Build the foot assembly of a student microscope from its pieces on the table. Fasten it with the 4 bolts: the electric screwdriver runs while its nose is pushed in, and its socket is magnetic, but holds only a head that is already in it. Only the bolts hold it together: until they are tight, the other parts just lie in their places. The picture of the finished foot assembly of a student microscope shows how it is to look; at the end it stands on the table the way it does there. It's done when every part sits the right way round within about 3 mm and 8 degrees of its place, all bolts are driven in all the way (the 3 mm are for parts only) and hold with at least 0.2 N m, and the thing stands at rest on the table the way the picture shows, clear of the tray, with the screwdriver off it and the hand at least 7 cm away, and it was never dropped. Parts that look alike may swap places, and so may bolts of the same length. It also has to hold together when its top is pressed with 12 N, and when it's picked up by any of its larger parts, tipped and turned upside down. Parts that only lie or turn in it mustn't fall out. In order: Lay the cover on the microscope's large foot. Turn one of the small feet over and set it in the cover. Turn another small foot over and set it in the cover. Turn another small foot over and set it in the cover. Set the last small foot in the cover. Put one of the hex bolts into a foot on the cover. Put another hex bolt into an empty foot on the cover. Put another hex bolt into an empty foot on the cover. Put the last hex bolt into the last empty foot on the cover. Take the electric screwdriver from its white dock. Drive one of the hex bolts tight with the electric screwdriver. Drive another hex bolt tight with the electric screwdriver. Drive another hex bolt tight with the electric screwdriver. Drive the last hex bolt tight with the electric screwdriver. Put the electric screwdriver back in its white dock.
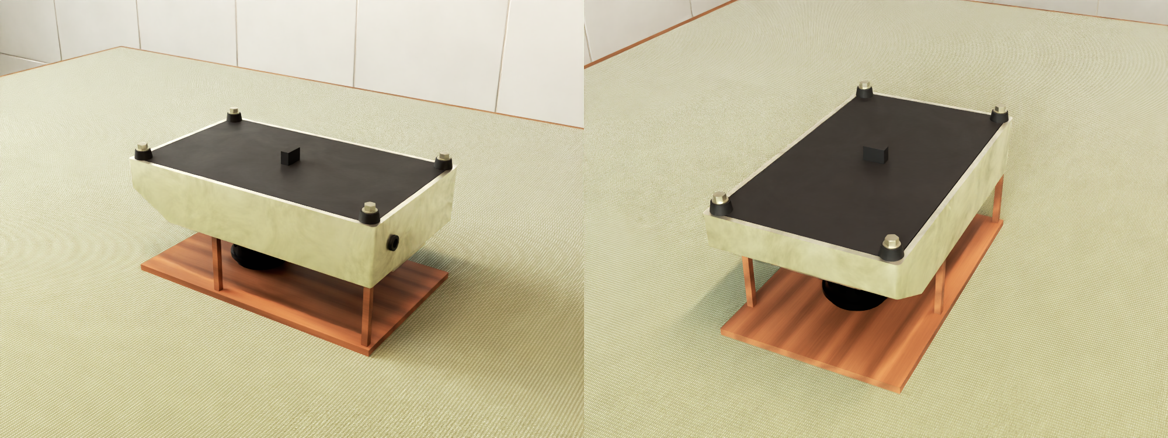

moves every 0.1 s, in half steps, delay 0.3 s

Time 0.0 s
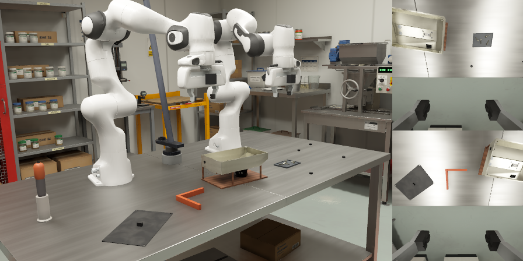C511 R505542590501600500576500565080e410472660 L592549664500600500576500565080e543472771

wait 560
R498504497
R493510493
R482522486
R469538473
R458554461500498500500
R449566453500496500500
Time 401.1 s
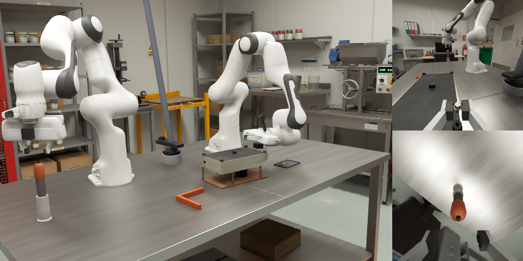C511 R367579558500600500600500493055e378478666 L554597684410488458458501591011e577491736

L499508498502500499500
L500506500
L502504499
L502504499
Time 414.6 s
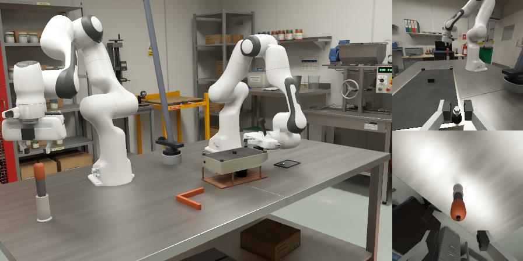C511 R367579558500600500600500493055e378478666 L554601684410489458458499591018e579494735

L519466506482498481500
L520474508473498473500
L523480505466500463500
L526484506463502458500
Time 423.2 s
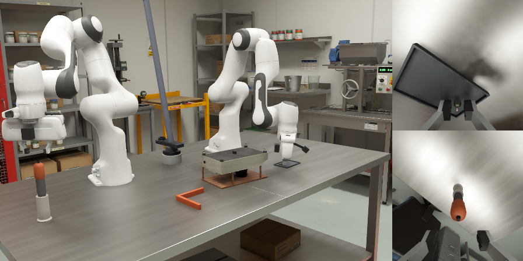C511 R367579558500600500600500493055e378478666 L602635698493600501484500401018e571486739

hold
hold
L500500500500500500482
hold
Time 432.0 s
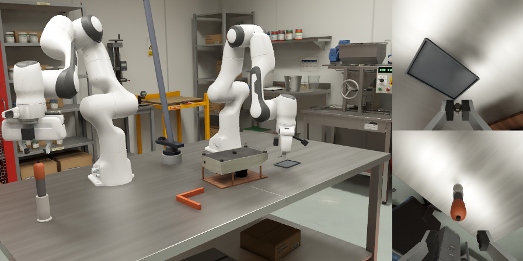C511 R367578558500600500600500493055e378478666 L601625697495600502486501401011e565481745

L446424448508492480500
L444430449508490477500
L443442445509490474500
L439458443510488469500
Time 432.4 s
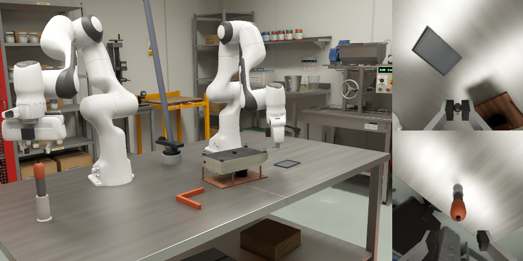C511 R367579558500600500600500493055e378478666 L590610688509599508491508401011e554476755

L434474439510486463500
L426486435510486456500
L422496433511486453500
L421500431510486451500
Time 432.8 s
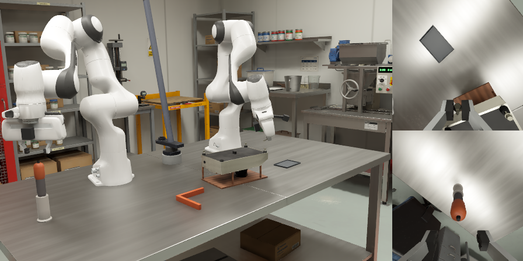C511 R367578558500600500600500493055e378478666 L580599677525596515501515401011e548474758

L423502430507486451500
L423500430507488451500e452560399
L423498430507490451500
L423494430506492449500
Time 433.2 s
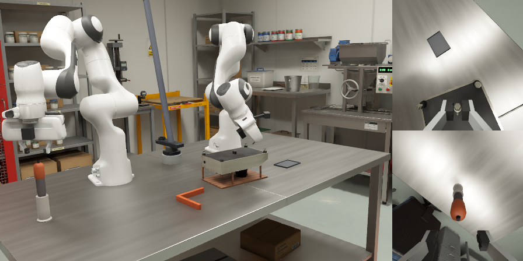C511 R367578558500600500600500493055e378478666 L564597663552582526519519404011e545479743

L423490430503492453500
L420488429503494456500
L420484429504496460500
L422484435504498465500
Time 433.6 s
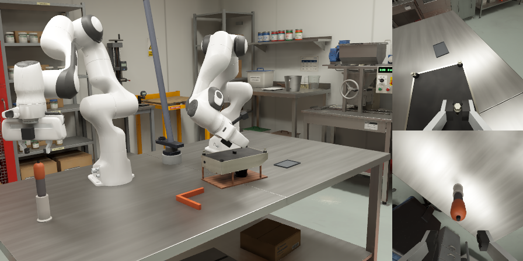C511 R367578558500600499600500493055e378478666 L547596646576555536535513407011e534493722

L433492444502498469500
L446508455501498474500
L466522473503500483500
L484526484503500490500
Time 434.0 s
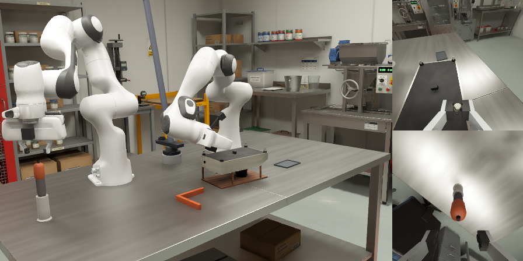C511 R367578558500600500600500493055e378478666 L530591632586533540541504409011e520515709

L495524493
L500520497
hold
hold
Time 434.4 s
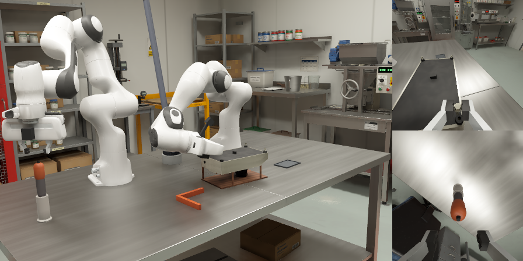C511 R367579558500600500600500493055e378478666 L523595626588524541542500409011e511534704

L500500500
L500500500500500500500
hold
hold
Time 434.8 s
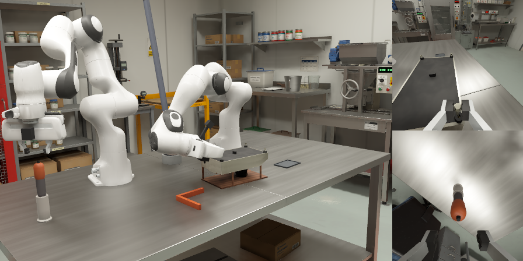C511 R367579558500600500600500493055e378478666 L523597626588524541542501409011e511536703

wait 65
L500502500
L500504500
L502508499
L502510499499500498500
L503512498
L502510499
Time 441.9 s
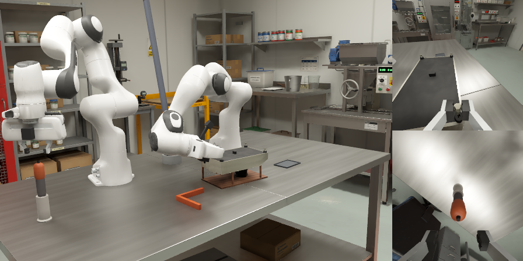C511 R367579558500600500600500493055e378478666 L523598626588523541542501409011e511537703

L502508499
L500506500
L500506500
L500504500
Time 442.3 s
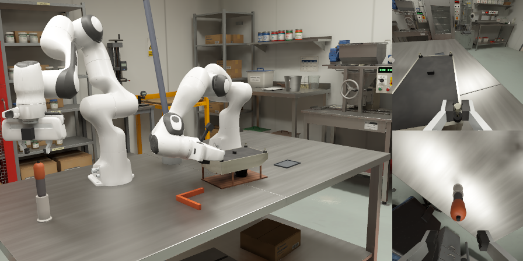C511 R367579558500600500600500493055e378478666 L524600626588523541542500409011e511538703

L500504500
hold
L500504500
L500506500
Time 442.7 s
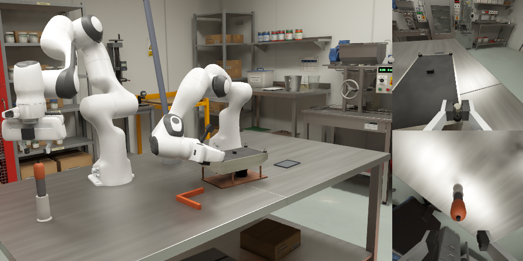C511 R367579558500600500600500493055e378478666 L524601626588523541542500409011e511539703

L500506500
L500506500
L500506500
L500508500
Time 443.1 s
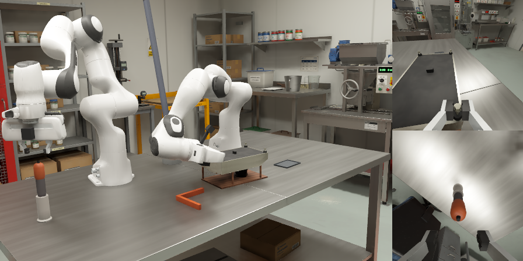C511 R367579558500600500600500493055e378478666 L524602626588523541542500409011e511540703

L500508500
L498508501
L498506501
L498504501
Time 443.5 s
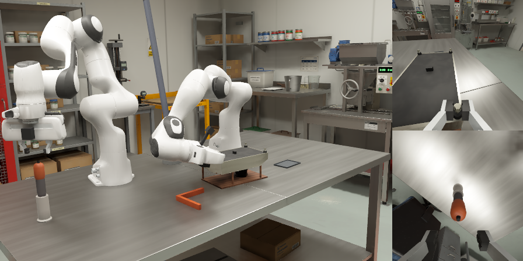C511 R367579558500600500600500493055e378478666 L524603626588523541542500409011e511541702

L500502500
L500502500
hold
hold
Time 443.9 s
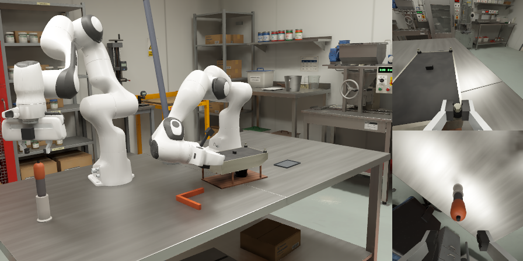C511 R367579558500600500600500493055e378478666 L524604626588523541542500409011e511541702

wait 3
L500502500500500500514
L500502500500500500507
hold
L500498500
hold
hold
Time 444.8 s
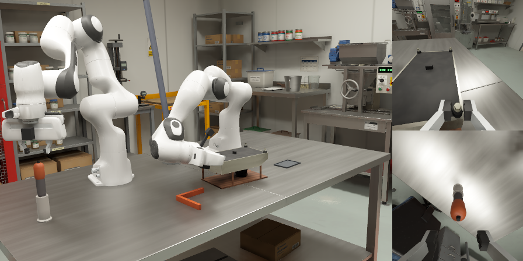C511 R367579558500600500600500493055e378478666 L524605626589523541542500409023e511542702

hold
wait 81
L500494500
L499488498
L496476498
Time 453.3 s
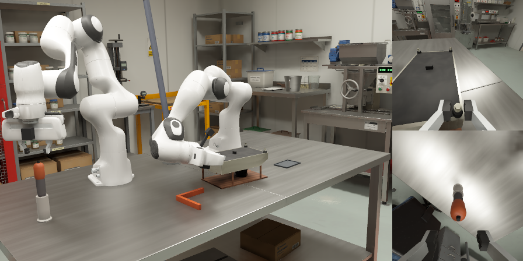C511 R367579558500600500600500493055e378478666 L524604626588523541542500409018e511542702

L493470497
L493460497
L498458501498500501500
L512458506495500503500
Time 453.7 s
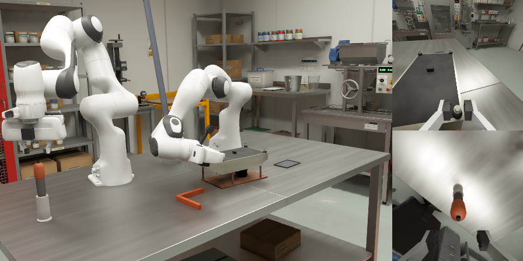C511 R367579558500600500600500493055e378478666 L523601626588523540542500409018e511540703

L530466515489498505500
L556476526484496509500
L574482535478494513504
L589486545474492516500
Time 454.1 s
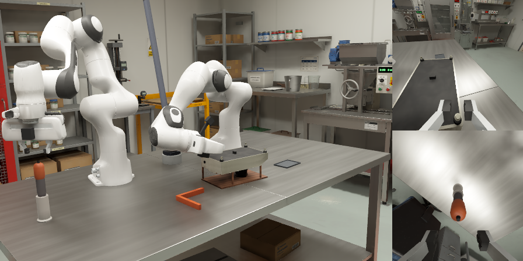C511 R367579558500600500600500493055e378478666 L524593627588525540542498409018e511533704

L590490551473492517500
L593492554474490519500
L596490555474490519500
L596490552472488520500
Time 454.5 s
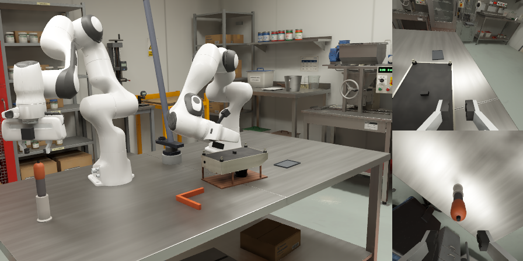C511 R367579558500600500600500493055e378478666 L540589635584539538546487412022e522511710

L595494550472488520500
L598494551474488519503
L599492552477488519500
L596488552477486519500
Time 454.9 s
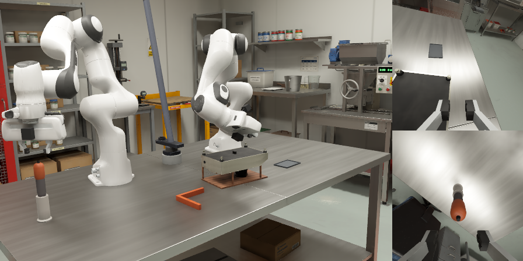C511 R367579558500600500600500493055e378478666 L558588645577553535553477418022e535492724

L596486552477484519496
L595486550477484519500
L597488549477484519500
L597490549478484521500
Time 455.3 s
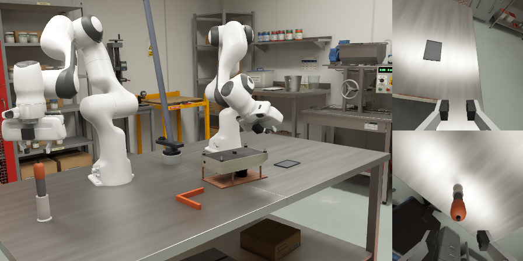C511 R367579558500600500600500493055e378478666 L581586657565570530565469430025e544482738

L598492551480484520500
L598492551480484520500
L597492549480482520500
L597490549480482520505
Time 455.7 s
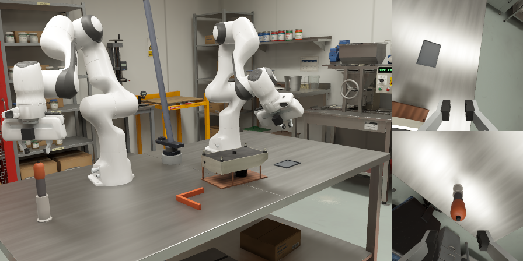C511 R367579558500600500600500493055e378478666 L601584668551583524577469444021e550476751

L597490549482482520500
L595490547482480520500
L594492549482480520500
L595490550484480519500
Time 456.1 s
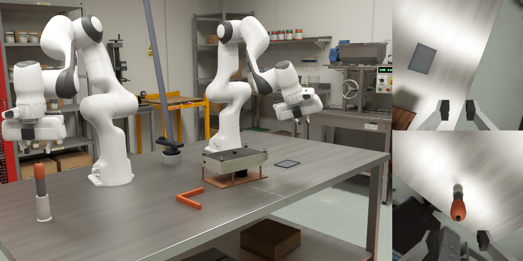C511 R367579558500600500600500493055e378478666 L621582679536592517587473458026e554475759

L596488552485480520500
L596488552486480522500
L593492551488480521503
L581494545488482518500
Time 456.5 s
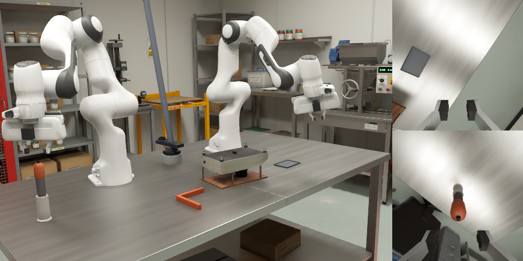C511 R367579558500600500600500493055e378478666 L641580689520598509595483474026e558475761

L567496538490486514500
L546496526494490509495
L526498516497494507500
L512498506
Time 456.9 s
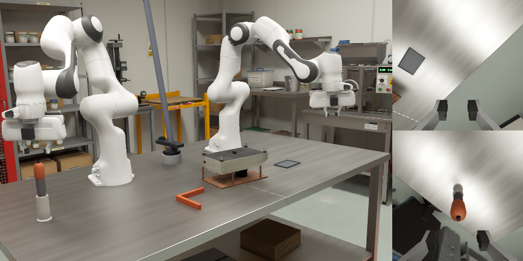C511 R367578558500600500600500493055e378478666 L659578700504600502599496489029e565477757

hold
L499500498
hold
L500500500
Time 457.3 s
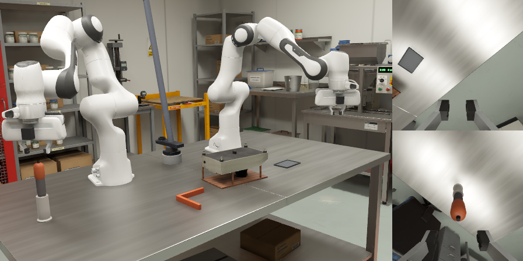C511 R367579558500600500600500493055e378478666 L665578703499600500600501492024e568479755

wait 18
R500504500
R501510502
R501520502
R501530502500500500503
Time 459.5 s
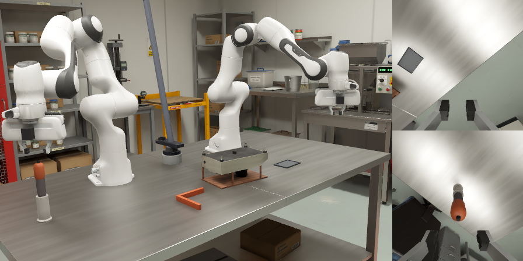C511 R367579558500600500600500493055e378478666 L665578703500600500600500492024e568479755

R501540502
R500546500
R498546501500500500496
R500542500e510496466
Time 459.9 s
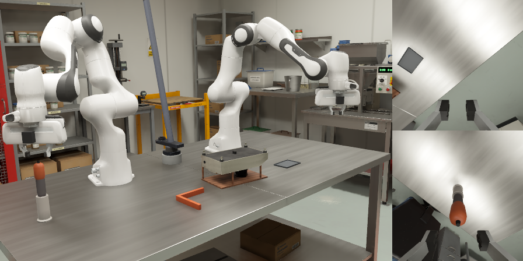C511 R367582559500600500600500493055e379477664 L665578703500600500600500492024e568479755

R500534500
R500524500498500501506
R500514500
R500508500
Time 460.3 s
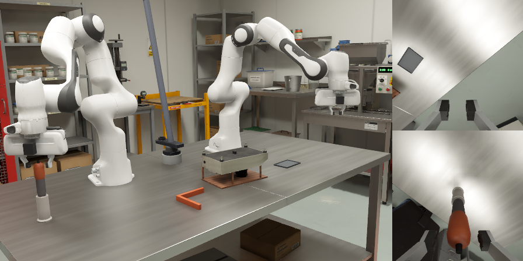C511 R367592559500600500600500493058e382476656 L665578703500600500600500492024e568479755

R500506500
R500502500
hold
R500500500499500498460
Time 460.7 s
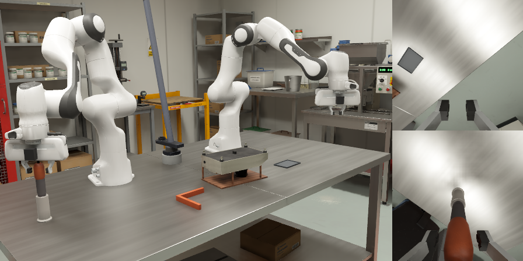C511 R367596559500600500600500493054e384476653 L665578703500600500600500492024e568479755

R500500500499500498460
R500500500500500500460
R500500500500500500460
R500500500500500500466
